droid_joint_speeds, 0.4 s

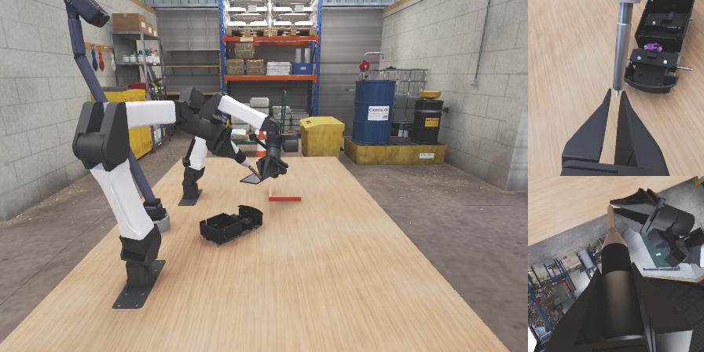R joints 69 -17 110 30 127 39, 267 8 257, 81 41 -42, -31 91 28, 36. L joints 11 18 97 60 38 59, 367 81 156, -9 -79 -61, -74 46 -49, 12. Camera 368 -1014 498, 0 96 -30, 100 -1 -1

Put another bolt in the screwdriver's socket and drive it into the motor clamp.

[0.00, 0.00, 0.00, 0.00, 0.00, -0.01, 0.65, -0.01, 0.00, -0.02, 0.08, 0.00, -0.07, 0.84]
